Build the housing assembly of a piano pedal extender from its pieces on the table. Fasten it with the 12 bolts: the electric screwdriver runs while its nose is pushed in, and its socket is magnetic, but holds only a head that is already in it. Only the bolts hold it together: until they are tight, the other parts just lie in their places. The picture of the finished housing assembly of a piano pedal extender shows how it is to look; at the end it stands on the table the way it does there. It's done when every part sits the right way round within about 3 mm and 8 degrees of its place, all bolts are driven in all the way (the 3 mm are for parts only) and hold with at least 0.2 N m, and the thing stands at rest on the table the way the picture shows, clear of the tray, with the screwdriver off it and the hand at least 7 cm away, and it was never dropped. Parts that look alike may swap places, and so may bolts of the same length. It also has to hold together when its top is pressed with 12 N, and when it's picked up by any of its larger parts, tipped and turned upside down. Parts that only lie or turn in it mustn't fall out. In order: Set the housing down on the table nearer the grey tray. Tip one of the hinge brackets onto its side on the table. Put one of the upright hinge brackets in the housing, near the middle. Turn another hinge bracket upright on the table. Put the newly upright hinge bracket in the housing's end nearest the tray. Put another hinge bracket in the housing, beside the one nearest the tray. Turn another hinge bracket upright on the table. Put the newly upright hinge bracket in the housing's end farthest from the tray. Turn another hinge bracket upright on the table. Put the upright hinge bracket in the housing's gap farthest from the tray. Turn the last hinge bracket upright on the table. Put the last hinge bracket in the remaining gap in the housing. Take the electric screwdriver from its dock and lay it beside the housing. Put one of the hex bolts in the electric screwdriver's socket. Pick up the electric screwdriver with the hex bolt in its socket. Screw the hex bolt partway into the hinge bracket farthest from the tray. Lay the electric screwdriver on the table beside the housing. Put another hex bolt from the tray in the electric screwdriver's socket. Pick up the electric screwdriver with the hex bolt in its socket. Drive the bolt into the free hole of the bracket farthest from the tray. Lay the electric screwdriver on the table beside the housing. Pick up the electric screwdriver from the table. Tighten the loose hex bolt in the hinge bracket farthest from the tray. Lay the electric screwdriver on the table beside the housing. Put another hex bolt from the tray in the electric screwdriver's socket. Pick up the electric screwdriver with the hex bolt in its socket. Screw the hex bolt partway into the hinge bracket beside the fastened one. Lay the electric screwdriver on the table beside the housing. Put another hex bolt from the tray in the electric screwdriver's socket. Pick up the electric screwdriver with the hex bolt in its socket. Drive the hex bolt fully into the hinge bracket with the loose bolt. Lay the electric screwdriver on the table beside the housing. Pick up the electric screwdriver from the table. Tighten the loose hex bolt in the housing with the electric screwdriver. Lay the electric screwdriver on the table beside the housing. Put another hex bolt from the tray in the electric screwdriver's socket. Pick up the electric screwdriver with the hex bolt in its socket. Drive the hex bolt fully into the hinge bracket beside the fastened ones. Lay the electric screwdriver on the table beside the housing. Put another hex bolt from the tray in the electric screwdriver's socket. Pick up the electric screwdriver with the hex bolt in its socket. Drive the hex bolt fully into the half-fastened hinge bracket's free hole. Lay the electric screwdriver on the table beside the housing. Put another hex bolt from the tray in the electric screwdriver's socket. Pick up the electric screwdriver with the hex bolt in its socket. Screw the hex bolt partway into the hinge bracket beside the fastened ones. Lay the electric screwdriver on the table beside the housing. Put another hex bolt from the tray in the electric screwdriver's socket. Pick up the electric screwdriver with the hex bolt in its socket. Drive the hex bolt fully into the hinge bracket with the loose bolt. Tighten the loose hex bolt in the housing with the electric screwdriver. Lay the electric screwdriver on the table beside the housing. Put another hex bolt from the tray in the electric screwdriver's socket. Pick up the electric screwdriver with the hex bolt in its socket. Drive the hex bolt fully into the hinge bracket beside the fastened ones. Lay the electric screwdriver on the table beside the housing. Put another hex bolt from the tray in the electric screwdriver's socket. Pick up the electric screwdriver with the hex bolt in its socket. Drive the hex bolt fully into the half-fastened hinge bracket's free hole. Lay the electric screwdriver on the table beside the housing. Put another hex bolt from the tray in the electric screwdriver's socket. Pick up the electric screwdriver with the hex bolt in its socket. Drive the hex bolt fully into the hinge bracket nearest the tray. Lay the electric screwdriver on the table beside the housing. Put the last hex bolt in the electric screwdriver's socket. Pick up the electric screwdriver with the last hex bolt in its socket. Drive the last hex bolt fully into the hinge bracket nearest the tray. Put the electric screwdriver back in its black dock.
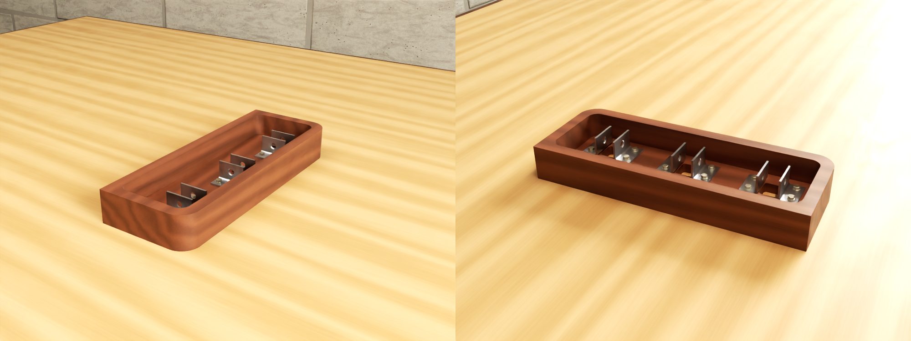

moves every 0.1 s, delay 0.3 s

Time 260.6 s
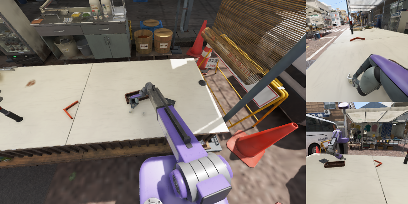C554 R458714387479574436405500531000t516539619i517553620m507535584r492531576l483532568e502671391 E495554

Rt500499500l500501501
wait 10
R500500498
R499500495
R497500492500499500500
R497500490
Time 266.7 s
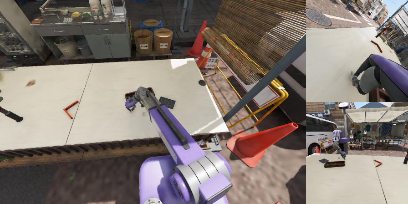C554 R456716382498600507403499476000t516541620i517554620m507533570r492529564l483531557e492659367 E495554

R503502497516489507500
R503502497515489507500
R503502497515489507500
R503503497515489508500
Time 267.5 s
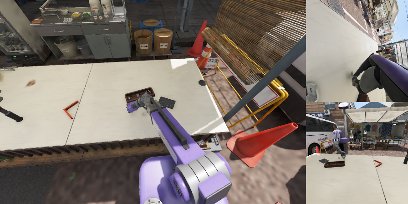C554 R456718382474586543414499448000t516541620i517554620m507533570r492529564l483531557e499663356 E495554

R503506499513489511500
R502506499510492508500
R502504500
R501503500501499501500
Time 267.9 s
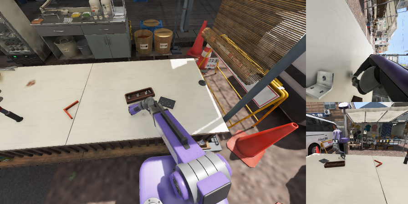C554 R456719382456573552423499436000t516541620i517554620m507533570r492529564l483531557e505669354 E495554

R501502499
R501501499
hold
Rt500502500i500498500
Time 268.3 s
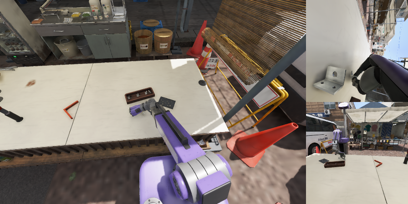C554 R456721382449567555427499432000t516541620i517554620m507533570r492529564l483531557e508673354 E495554

Rt500499500i500501500r500500501
Rr500500501
Ri500501500r500500499
Rt500499500i500501500r500500499
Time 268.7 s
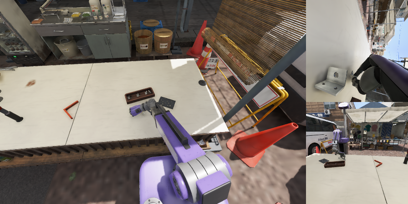C554 R456721382449567554427499432000t516541620i517555621m507533570r492529564l483531557e508673354 E495554

Rt500498500i500502500
Rt500496500i500503500
Rt500494500i499506501m500500503r500500503l500500502
Rt500490501i499509502m500499507r499501507l500500508
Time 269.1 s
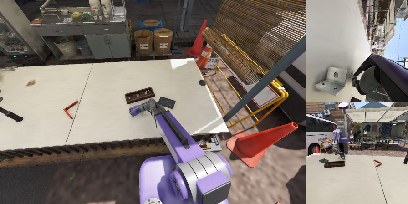C554 R456721382449567554427499432000t515539620i517556621m507533570r492529564l483531557e508673354 E495554

Rt500491502i499509502m499502508r499501506l499500506
Rt500493502i499507502m499501509l499501509
Rm499504510r500502505l499501505
Rl500501504
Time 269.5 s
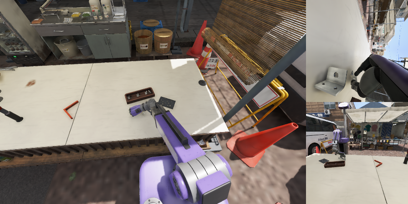C554 R456721382449567554427499432001t515532620i516563622m507532574r492529569l483531561e508673354 E495554

Rt500499500r500501503l500501502
Rm500501503r500501503l500501502
hold
Rm500500501r500500502l500500503
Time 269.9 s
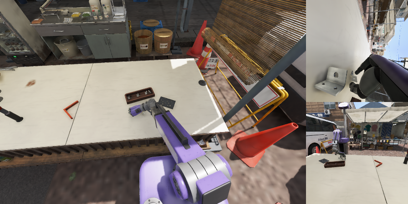C554 R456721382449567554427499432011t515526622i515569623m506536585r492531575l482532567e508673354 E495554

Ri500501500
R501496499
R502492499
R503486498
R504482498
R503482498
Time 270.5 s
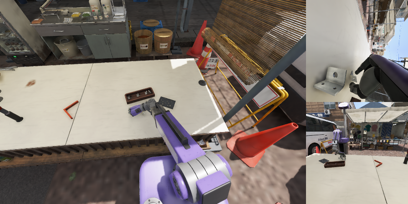C554 R456720382449567554427499432012t515526622i515569623m506536587r492531578l482532570e508673354 E495554

R502488499
hold
hold
hold
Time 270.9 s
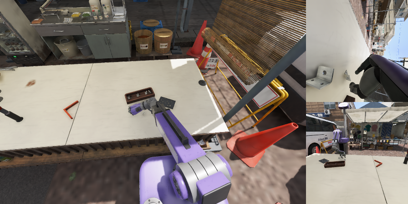C554 R457715381449567554427499432012t515526622i515569623m506536587r492531578l482532570e509668353 E495554

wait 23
Rt500498500i500502500m500501501
Rt500490502i501512500m499506509
Rt500478502i503522499m498527530
Rt500473501i506527497m499550535
Rt500474499i507522496m501560525
Rt500482498i506514497m502540509
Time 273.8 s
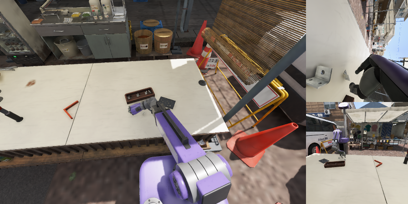C554 R457714381449567554427499432016t515524622i515572623m506538589r492531578l482532570e509667353 E495554

Ri503507498m502524500
hold
hold
Rm500502500
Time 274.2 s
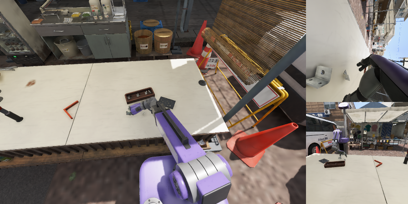C554 R457714381449567554427499432089t515494623i523601620m506596624r492531578l482532570e509667353 E495554

hold
R501498500500501500500t500502500i500498501m500498500
R499498500499508499500t500506500i500495502m500494500
R497497501497517498500t500509500i500492502m500491500
R494497501494526496500t500511500i500491503m500489500
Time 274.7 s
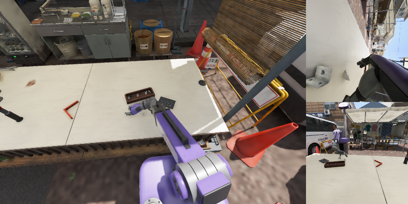C554 R457714381449567554427499432093t515490622i524603619m507605623r492531578l482532570e509667353 E495554

R494496502492532496500t500511500i500490502m500489500
R493496502491536496500t500511500m500489500
R493496502491537497500t500511500i500492501m500489500
R494496500492536498500t500509500i500491501m500489500
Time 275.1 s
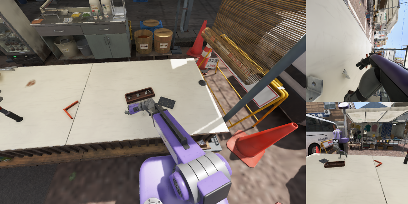C554 R456714382466572560413499451080t515500622i524594622m507594623r492531578l482532570e506666347 E495554

R495496499492533500500t500507500i500489500m500488500
R497496498493532501500t500505500i500489500m500488500
R498496498493531502500t500505500i500492500m500488500
R498497497493531502500t500506500i500492500m500489500
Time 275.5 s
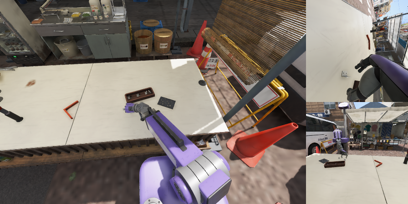C554 R455714382498581559400500496055t515512622i524584623m507581623r492531578l482532570e496661338 E495554

R500497498492532503500t500507500i500491500m500494500
R501497499492535504500t500508500m500494500
R502497499493537505500t500508500i500493500
R502497499494539506500t500509500i500494500
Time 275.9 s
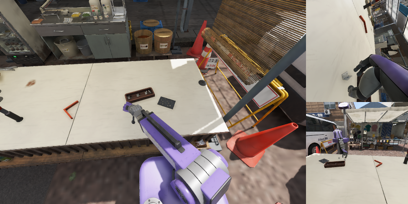C554 R455714381518587547407501536036t515519622i524573623m507567623r492531578l482532570e488659332 E495554

R502497499494539507500t500505500
R502497499495539508500t500506500
R503498499495539508500t500503499i500498500m500498499l501500500
R503499498497538509500t500508497i500496499m499496498r500499497l501500498
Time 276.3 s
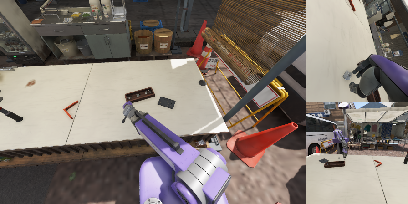C554 R456713380530592526434500575020t515528622i524564623m507562623r492531578l482532570e479657330 E495554

R504499498498538509500t500502500i500499500m499500500r499500500l501500500
R505499497499539510500i500501500m500502500l500500501
R505498496500539509500
R505499495501539509500
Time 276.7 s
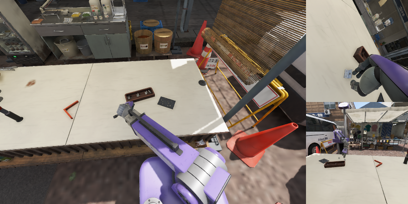C554 R456713378526596506478500597011t515534621i524560622m506560622r492531577l482532569e470656332 E495554

R505499495502538509500
R506499495503537509500
R506499495504535508500
R505499494504531506500
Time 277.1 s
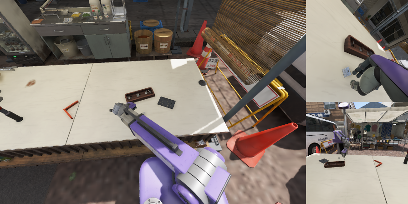C554 R457713376514599496528500596014t515533622i524562623m506562622r491531578l481532571e464655333 E495554

R503501495503524505500
R502503497502516503500
R502503499501509501500
hold
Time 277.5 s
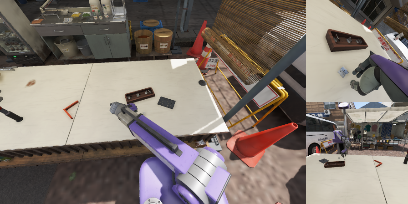C554 R458713374502600498566500575014t515533622i524562623m506562622r491531578l481532571e460655335 E495554

R501499499
hold
hold
hold
